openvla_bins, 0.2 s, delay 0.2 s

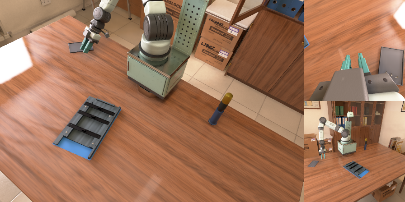R -395 -303 1260, -55 76 35, -64 -65 41, 25. Camera 1703, 12 -62 -78

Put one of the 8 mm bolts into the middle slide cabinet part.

123 106 151 118 142 167 67
